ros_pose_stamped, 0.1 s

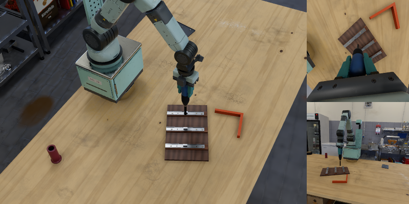R 415 -34 221, -1 0 -100, 100 -3 -1, 36. Camera 917 -1001 1465, -37 53 -77, 86 51 -6
pose: {position: {x: 0.4147, y: -0.0338, z: 0.2210}, orientation: {x: -0.718, y: -0.696, z: 0.003, w: 0.002}}
gripper: {position: 0.0358}

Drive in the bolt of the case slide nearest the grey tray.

pose: {position: {x: 0.4324, y: -0.0001, z: 0.2116}, orientation: {x: -0.751, y: -0.661, z: -0.001, w: 0.003}}
gripper: {position: 0.0003}
